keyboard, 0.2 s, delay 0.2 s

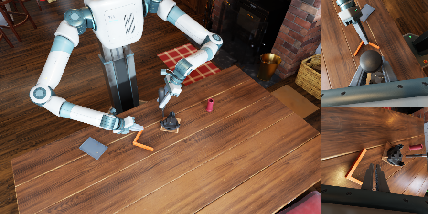R -138 1119 815, 54 75 38, 80 -60 3, 8. L -15 971 883, -46 88 -11, -24 0 97, 37. Base. Camera 1220, -1 75 66, 100 2 0

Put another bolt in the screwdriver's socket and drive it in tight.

R> a30 f6 s12 k9 q12 L> a10 s9 e4 x37
